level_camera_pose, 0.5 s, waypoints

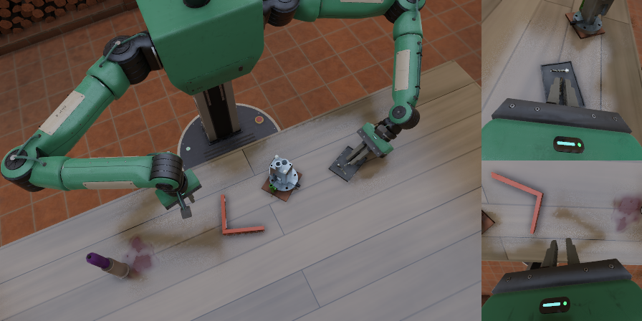R -243 916 347, 0 100 0, -82 0 -57, 18. L 277 1035 522, -67 65 -35, -46 0 89, 9. Camera 1062, -8 88 46, 100 9 0
R439729337500600500418500443018 L569759381433565465454500589009

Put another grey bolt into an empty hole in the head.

L569760380433565465454500589010
